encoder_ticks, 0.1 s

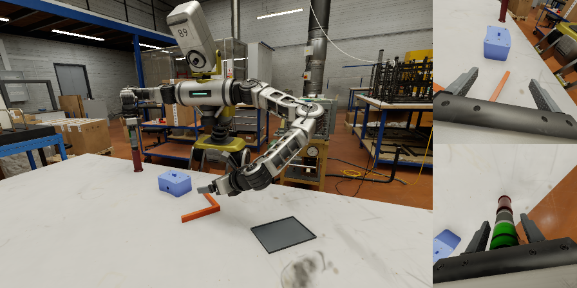R joints 77 94 -79 144 -92 88 -92, 252 -314 158, 1 -1 -100, -62 -79 0, 60. L joints 60 59 -88 85 -34 71 -110, 370 181 72, -30 -86 -42, -94 33 0, 100. Torso joints 379. Base. Camera 934 491 406, -86 -44 -28, -44 90 -5
2928,3114,1144,3686,1003,3054,1005,60,2727,2721,1045,3017,1662,2860,797,100,379,0,0,2048

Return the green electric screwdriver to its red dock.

2935,3115,1153,3686,1015,3064,1005,60,2727,2721,1045,3018,1662,2860,797,100,379,0,0,2048
